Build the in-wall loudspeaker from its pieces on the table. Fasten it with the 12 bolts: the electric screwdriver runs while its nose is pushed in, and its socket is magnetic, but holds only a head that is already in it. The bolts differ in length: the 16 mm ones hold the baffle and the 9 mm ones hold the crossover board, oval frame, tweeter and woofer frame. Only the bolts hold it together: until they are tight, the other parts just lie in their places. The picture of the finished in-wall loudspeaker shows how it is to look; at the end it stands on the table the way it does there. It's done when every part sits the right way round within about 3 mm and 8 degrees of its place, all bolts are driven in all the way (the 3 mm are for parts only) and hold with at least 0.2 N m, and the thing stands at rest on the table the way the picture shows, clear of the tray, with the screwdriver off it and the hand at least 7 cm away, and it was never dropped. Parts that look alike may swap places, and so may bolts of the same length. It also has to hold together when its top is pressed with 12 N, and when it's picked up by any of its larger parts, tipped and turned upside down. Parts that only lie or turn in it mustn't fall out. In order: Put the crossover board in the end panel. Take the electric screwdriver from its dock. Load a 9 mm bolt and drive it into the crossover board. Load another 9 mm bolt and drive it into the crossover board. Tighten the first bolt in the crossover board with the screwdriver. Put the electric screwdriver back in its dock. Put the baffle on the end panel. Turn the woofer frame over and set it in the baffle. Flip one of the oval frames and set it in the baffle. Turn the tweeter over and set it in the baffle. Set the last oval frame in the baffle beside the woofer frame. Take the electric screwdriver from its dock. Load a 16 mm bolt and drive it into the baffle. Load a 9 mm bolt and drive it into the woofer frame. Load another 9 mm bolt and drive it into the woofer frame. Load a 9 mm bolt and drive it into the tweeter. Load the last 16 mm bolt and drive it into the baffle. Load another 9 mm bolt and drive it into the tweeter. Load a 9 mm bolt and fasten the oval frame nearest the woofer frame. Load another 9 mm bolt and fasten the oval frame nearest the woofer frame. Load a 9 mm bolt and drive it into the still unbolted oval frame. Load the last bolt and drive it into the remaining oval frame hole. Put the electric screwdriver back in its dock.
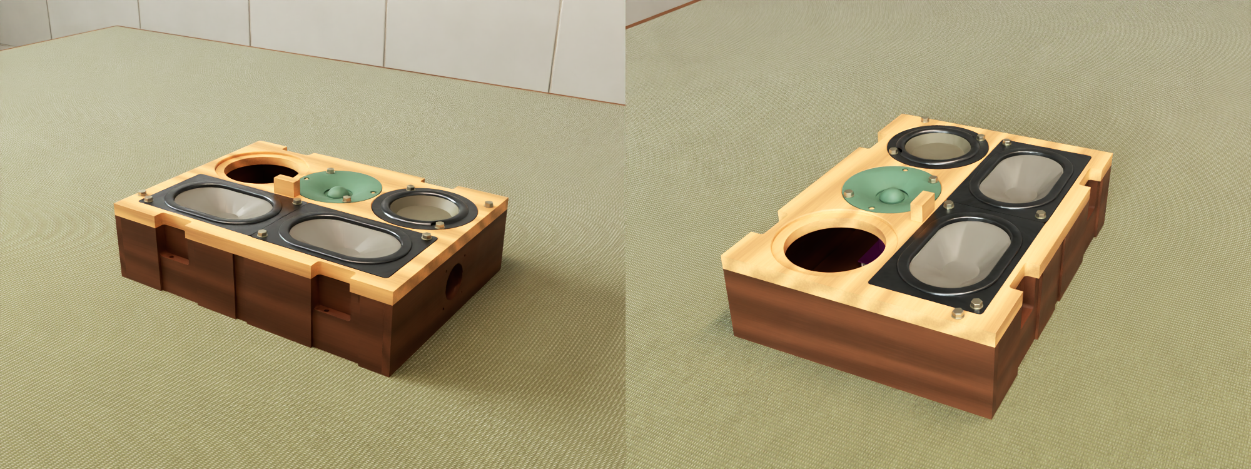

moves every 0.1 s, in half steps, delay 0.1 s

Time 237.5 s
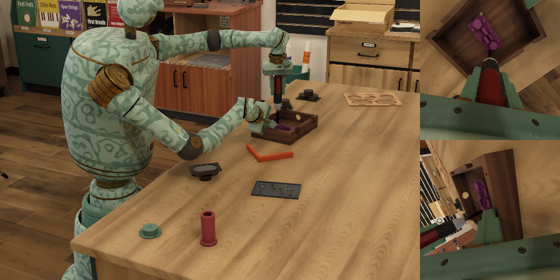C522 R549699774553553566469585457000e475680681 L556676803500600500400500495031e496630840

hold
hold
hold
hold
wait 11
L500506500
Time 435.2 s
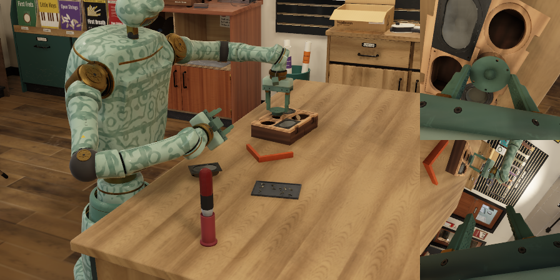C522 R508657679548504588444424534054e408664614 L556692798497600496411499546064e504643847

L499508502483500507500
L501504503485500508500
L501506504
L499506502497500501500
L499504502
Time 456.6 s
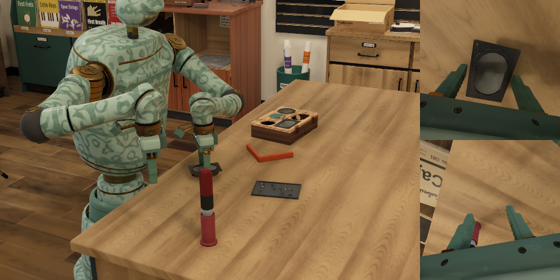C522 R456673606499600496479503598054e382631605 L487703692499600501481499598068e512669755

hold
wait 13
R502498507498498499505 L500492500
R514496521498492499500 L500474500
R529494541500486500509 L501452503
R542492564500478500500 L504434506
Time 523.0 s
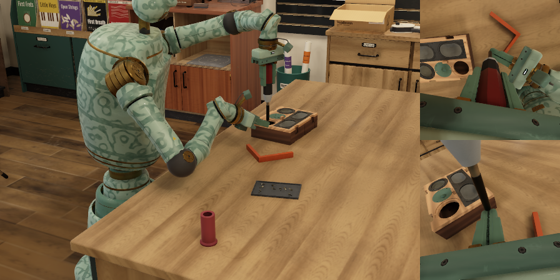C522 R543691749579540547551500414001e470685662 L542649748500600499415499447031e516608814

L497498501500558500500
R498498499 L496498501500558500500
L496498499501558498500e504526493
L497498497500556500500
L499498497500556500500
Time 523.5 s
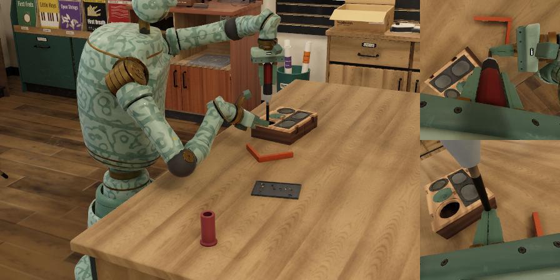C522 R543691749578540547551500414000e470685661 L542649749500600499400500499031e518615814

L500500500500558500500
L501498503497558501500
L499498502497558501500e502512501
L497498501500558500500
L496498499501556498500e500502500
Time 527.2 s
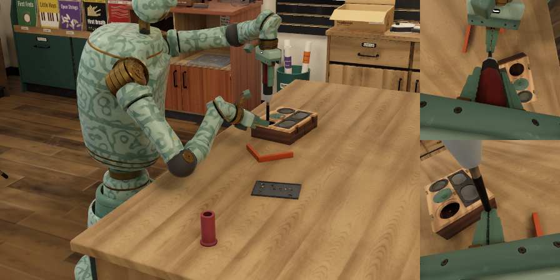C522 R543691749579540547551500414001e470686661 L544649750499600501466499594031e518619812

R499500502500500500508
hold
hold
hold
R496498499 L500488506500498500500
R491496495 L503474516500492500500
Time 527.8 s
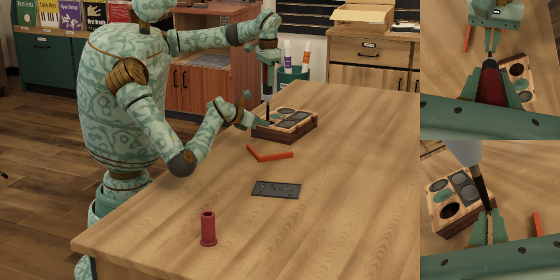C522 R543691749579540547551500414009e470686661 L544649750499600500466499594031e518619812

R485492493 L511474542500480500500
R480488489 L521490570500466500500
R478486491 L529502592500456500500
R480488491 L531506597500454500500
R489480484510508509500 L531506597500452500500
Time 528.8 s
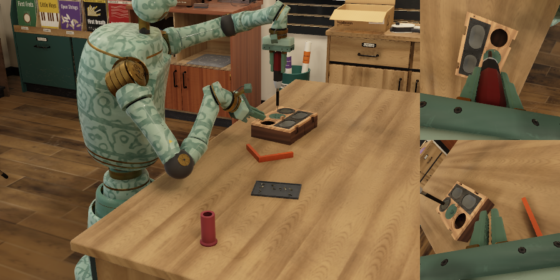C522 R539676737576551540518543412006e469687663 L557650795499600499410499543031e511616845

R506442449548550545500 L531508599503454499500
R507442447548554545500 L531506599501452498500
R506442449547556543500 L529508592500454500500
R506442449545556542500 L525510582502458501500
R505440447543560542500 L518516561503470499500
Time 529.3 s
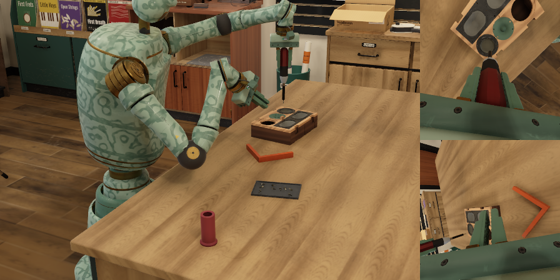C522 R541660725570565531457572446006e480679667 L565653820498600499400498502031e506617854

R506440445539562540500 L508526528
R505440447538564538500 L500524506500498500500
R505442447539564536500 L499510497500500500500
R504450442539566536500 L496500499
R506462439535568535500 L496498499
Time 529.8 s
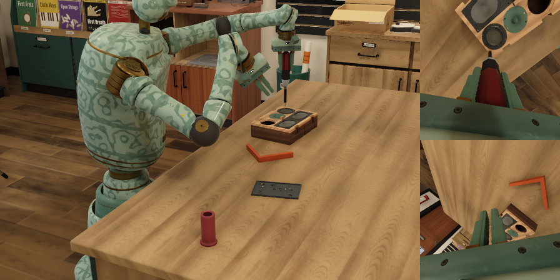C522 R545644710559579519419558509006e489652650 L566658823499600500400499496031e505620856

R508478431532570532500e487434451
R511494423530572529500
R509506421529574526500
R508510418525576525500 L498494499
R507510422522576522500e476470471
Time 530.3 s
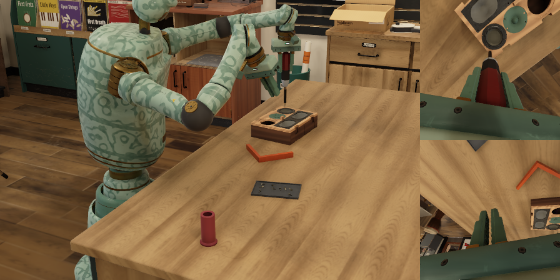C522 R549644688544590507437525573006e483637638 L566658823499600500400499496031e505620856

R508510425520576521500
R507522435520576521500
R504538449517578518500
R501554465514578515500e494500494
R497566476512580515500
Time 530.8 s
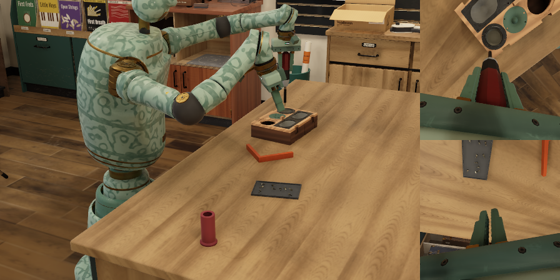C522 R550653670528596497500503600006e479633634 L566658823499600500400499496031e505620856

R497574482510582514500
R497572482507580511500
R497574484506582508500e504516506
R497576484504582508500
R497578482500582506500
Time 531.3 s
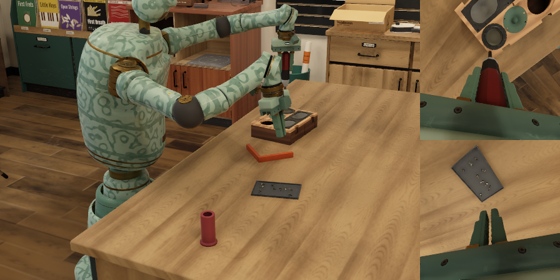C522 R548674664511599489570500572006e480636635 L566658823499600500400499496031e505620856

R496576482497582503500
R496576482496582501500
R497572482494580498500
R497572484494570498500
R499568491496546499500
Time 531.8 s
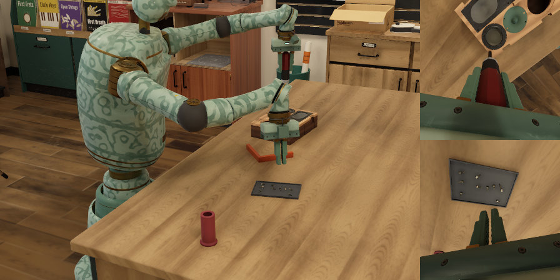C522 R546694659498598482600503506006e483640638 L566658823499600500400499496031e505620856

R497562495498524499500
R496550499498510499500
R497532501
R497516501
hold
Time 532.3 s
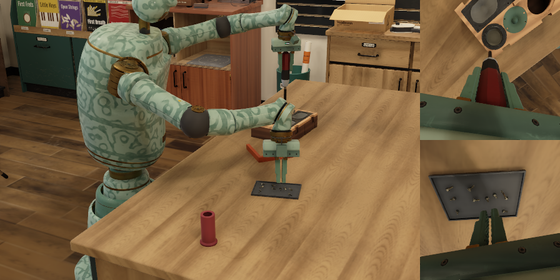C522 R545706659495598480600504495006e483645641 L566658823499600500400499496031e505620856

hold
hold
hold
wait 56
R499500502504498499500 L497496501
R499506504522496499500 L496498505
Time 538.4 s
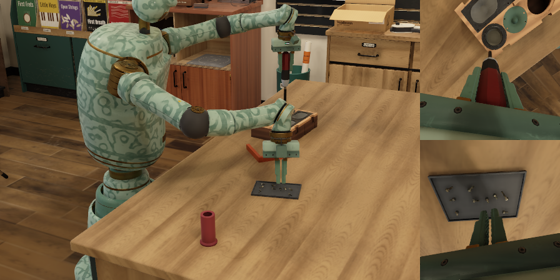C522 R545706659496598482600503496006e483646640 L566658823499600500400499496031e505620856

R497512503534496499500 L496500507
R497516501526496498500 L494500504
R497516501 L497500503
R499516502
R497514501
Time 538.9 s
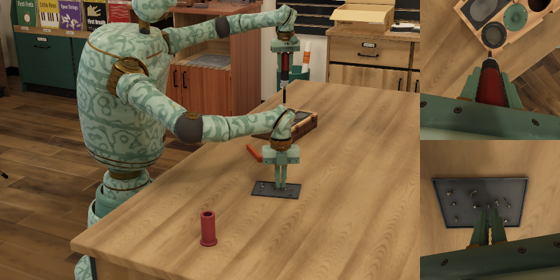C522 R545711660497600498600503499006e479648638 L565659824499600500400499496031e504620857

R498512499e501514504 L498498499
R498508499
R498508499 L498498499
R499506502 L498498499
R500504500
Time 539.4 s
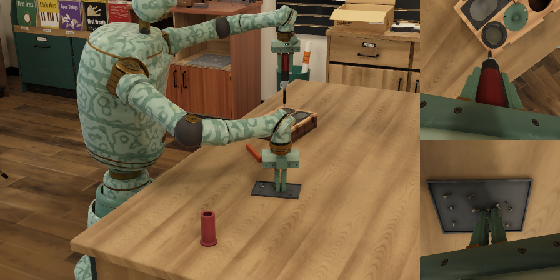C522 R545714660497600498600503499006e479651638 L565660824499600500400499496031e504621857

R498500499500500500504 L498500499
R498498499500500500504
R498498499500500500490 L498500499
hold
hold
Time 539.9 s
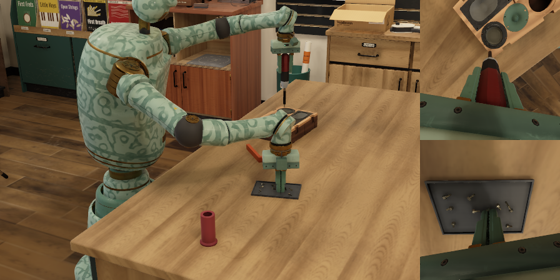C522 R545714660497600498600503499001e479651639 L565660824499600500400499496031e504621857

hold
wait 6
R498486499 L497498501
R498464499 L497500501
R499450504500496500500 L498502499
R498450512501486498500 L498502499
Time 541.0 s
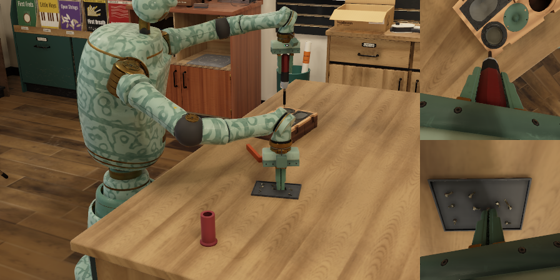C522 R545711660497600498600503499001e479649638 L565661824499600499400499496031e504622857

R499462523502468494500 L498504499
R500474532504442489500 L498506499
R499486540503424484500 L498506499
R498492546504418482500 L497512501
R498496546502420482500 L497514501
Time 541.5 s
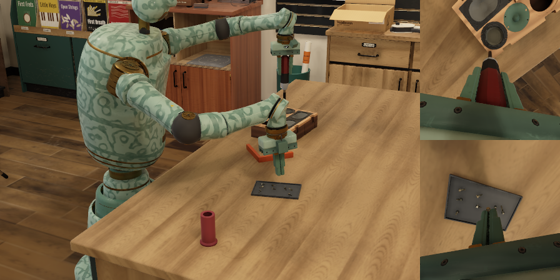C522 R547702667507600501589493545001e476649635 L565662824500600500400500496031e504623858

R499496546496420480500 L497512501
R501494549493420477500
R500494551493420477500 L500510500
R498496550491420476500
R501494549486422472500
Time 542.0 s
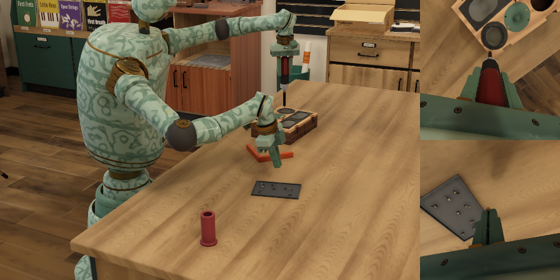C522 R548701679522597507539484591001e474653634 L565663824500600500400500496031e504623858

R501492547482424471500 L497512501
R499494548482424471500
R499494548480424470500
R501494547477428467500 L500512500
R499492546474430464500
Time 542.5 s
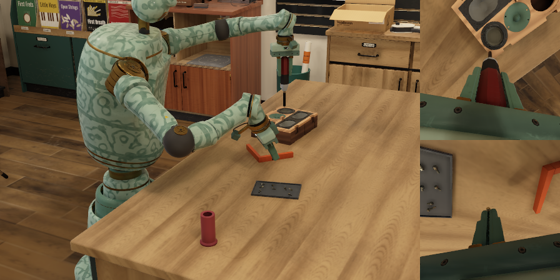C522 R549698695542589515461503592001e471658635 L565663824500600500400500496031e504623858

R499492548472430463500
R499492546470432463500
R499492546466434461500 L499512502
R499492546463436460500
R499492546463438458500
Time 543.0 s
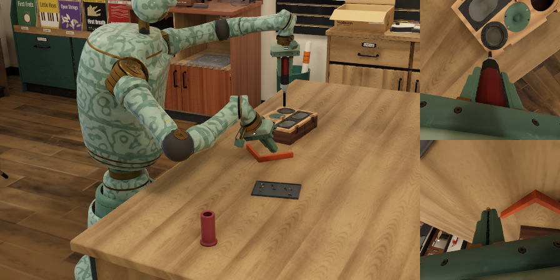C522 R548695710559577523423545546001e471661637 L565663824500600500400500496031e504623858

R499492548461440458500
R499492548459442457500 L497512501
R499490548458444456500
R498490546456448454500
R497492547452450453500
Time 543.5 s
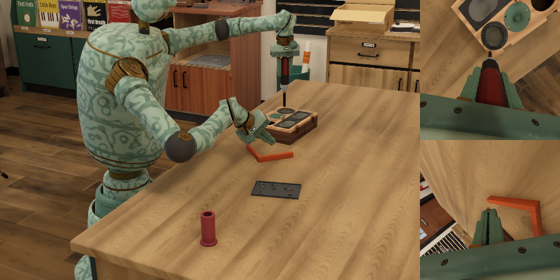C522 R547693722571563532437577488001e472663639 L565664824500600500400500496031e504623858

R498492546452452453500 L500512500
R498490546451454452500
R498492546449458451500
R497492547447460449500
R497490547449462450500 L497512501
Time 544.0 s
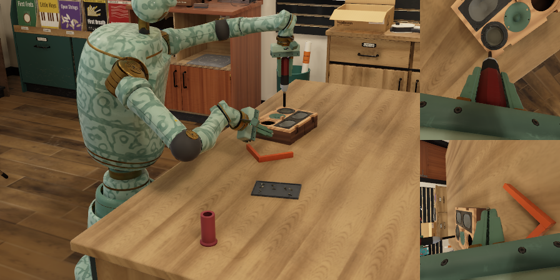C522 R545692736580544541497571430001e477664644 L565664824500600500400500496031e504623858

R498490546445466448500
R498490546445470448500 L499512502
R496492545444472448500e530488529
R496492539445474450500
R497492528459480463500
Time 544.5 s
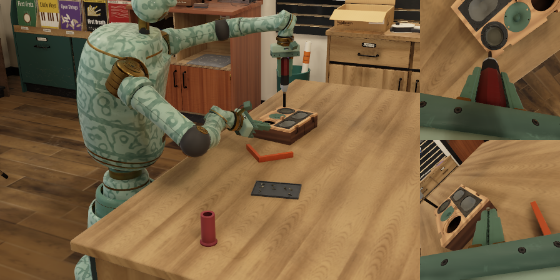C522 R544691747584526548544517412001e484662651 L565664824500600500400500496031e504623858

R499496516482490484500
R500498506497498497500
L498512499
hold
hold
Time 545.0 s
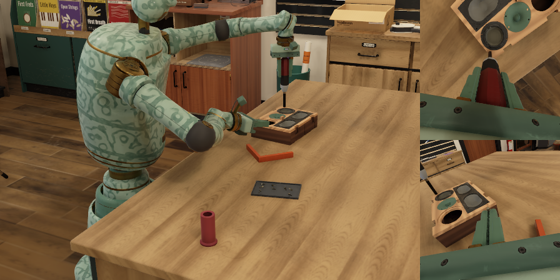C522 R544691750584522550551500414001e486661653 L565664824500600500400500496031e504624858

L499512502
hold
hold
hold
hold
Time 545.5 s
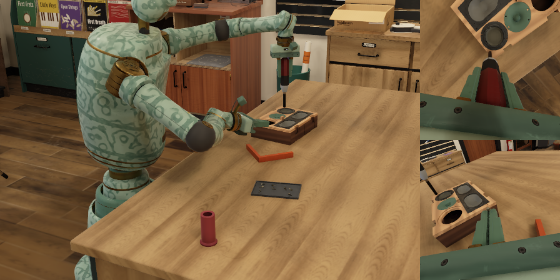C522 R544691750584523550551500414001e486661653 L565664824500600500400500496031e504624858

hold
hold
hold
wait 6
L497506501
L497498501
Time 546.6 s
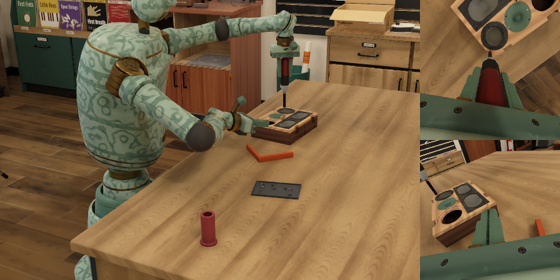C522 R544691750584523550551500414001e486661653 L565664824500600500400500496031e504624858

L497490501
L498490499
L498480499
L497460497
L492450480500496500500
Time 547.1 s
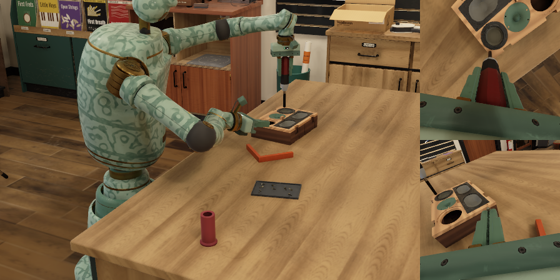C522 R544691750584523550551500414001e486661653 L565661824499600500400499496031e504621857

L485458449500486500500
L478470421500476500500
L470476406500472500500
L468478401500470500500
L468480401500470500500
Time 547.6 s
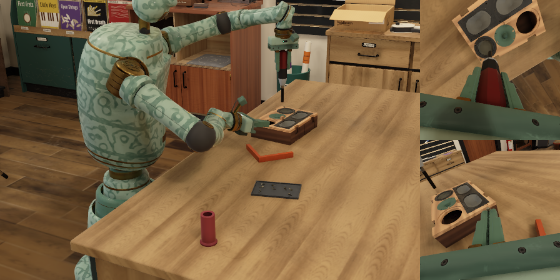C522 R544691750584523550551500414001e486661653 L561653809499600500402499481031e507615852

L470480400500470500500
L472478400500472500500
L471478402498472499500
L469480401498470499500
L469480401500470500500e512476432
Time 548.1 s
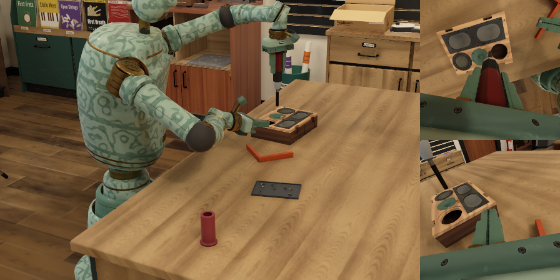C522 R544691750584523550551500414001e486661653 L553648782500600500411500455031e511606838

L471478402500472500500
L471480402498472499500
L471478404498472499500
L473486417498476499500
L483502448500484500500
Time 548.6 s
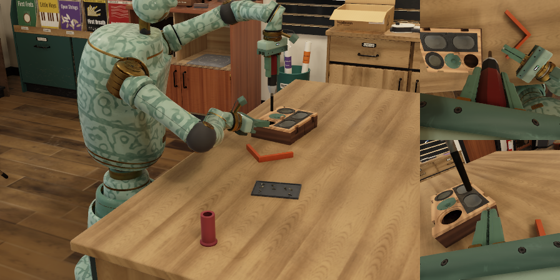C522 R544691750584523550551500414001e486661652 L546644754500600499427499432031e513598818

R499500502 L491512476500492500500
L497508491
L497502497
hold
hold
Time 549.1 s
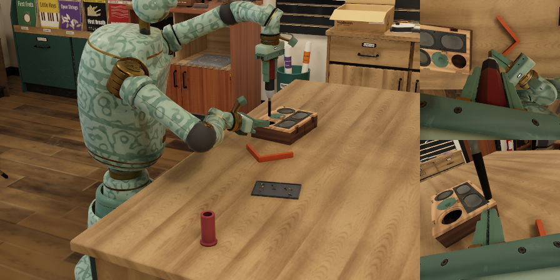C522 R544691750584523550551500414001e486661653 L543645747500600499432499427031e513598812

hold
hold
hold
hold
hold
hold
L498496499
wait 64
L497498501
L495506503
L490514505
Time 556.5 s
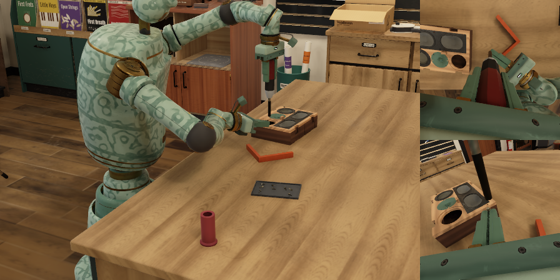C522 R544691750584523550551500414001e486661653 L543646747500600499432499427031e513598812

L491512503
L495506503
L497502501
L498502499
L498500499
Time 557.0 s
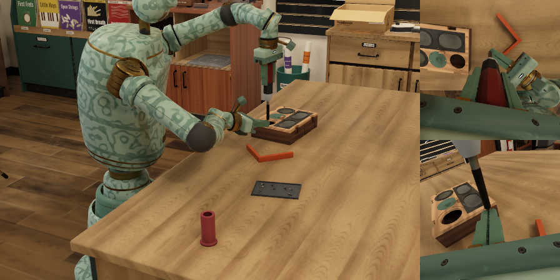C522 R544691750584523550551500414001e486661653 L542649747500600499432499427031e514600813

hold
L497498501500508500500
L497500501500518500500
L498500499498536499500
L500498500500550500500
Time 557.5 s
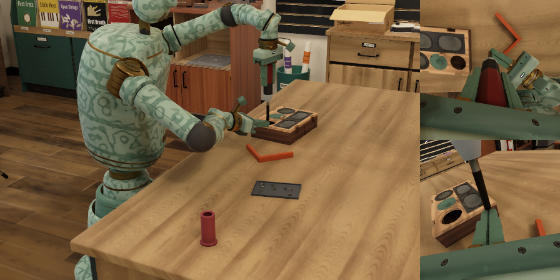C522 R544691750584523550551500414001e486661653 L542649747500600499425499434031e514601814

L500498500500556500500
L497500501500558500500
L497498501498558499500
L496498501500558500500
L496498499500558500500
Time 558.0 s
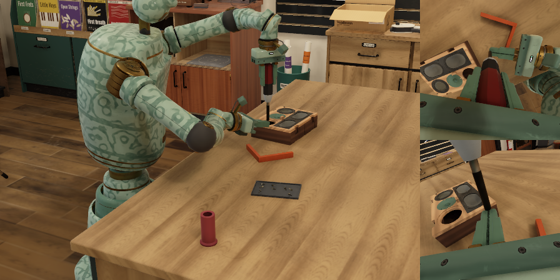C522 R544691750584523550551500414001e486661653 L542650748499600499403499476031e516606814

L497498497500558500500
L499498497500558500500
L500496500500558500500
L499496502497558501500
L499498502498558499500
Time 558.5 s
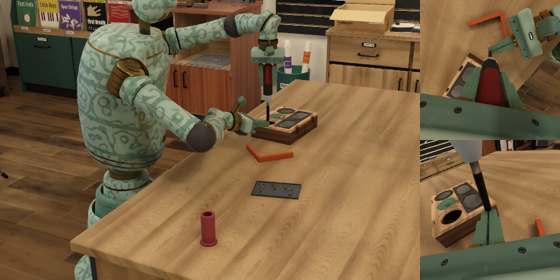C522 R544691750584523550551500414001e486661653 L542650749499600500406499535031e517612813

L497498501500556500500
L496496501500556500500
L496498499500558500500
L498498499500558500500
L498498499500558500500
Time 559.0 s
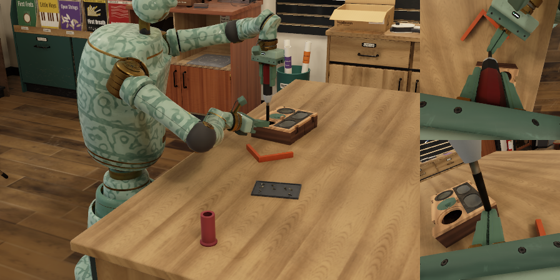C522 R544691750584523550551500414001e486661653 L543650750499600501434499575031e518617813

L498496499500554500500
L497494501500534500500
L498494499498514499500e499496502
L498494499
hold
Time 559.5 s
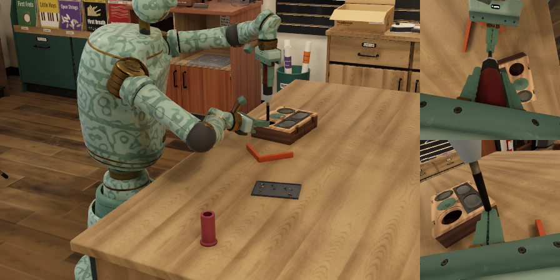C522 R544691750584523550551500414001e486661653 L544650750499600501467499594031e518619812

hold
hold
hold
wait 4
R497500501500500500514
R498500499500500500509
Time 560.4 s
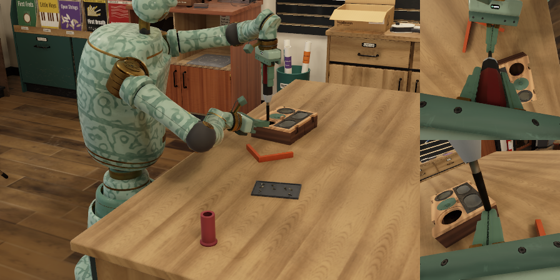C522 R544691750584523550551500414001e486661653 L543650750500600501466499594031e518619812

hold
R500498500
L499496502
R496496499 L500486506500496500500
R491496497 L504472512500492500500
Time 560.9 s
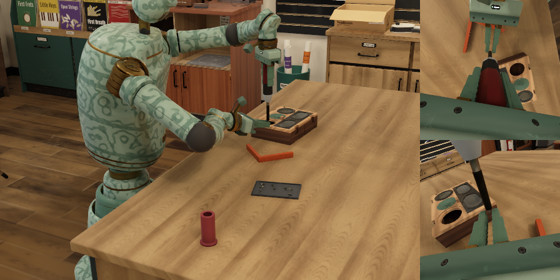C522 R544691750584523550551500414009e486661652 L544649750499600501466499594031e518618813

R484494492 L516476535500480500500
R478492489 L529494564500464500500
R478492489 L538508582500456500500
R478494489 L541508585500454500500
R486496479513506513500 L542508583502452501500
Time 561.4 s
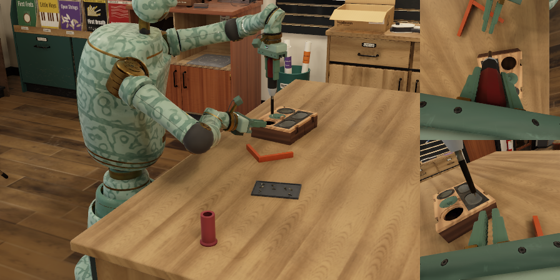C522 R539690747584523550551500414009e483661649 L550648764499600500441499581031e517616825

R497502463532516532503 L544508584502450501500
R504506457546522547503 L544508584500452500500
R503508453550526552496 L543508586500452500500
R504506451550530552500 L543508586500452500500
R504506449548534552500e480486472 L542506583501452498500e492510531
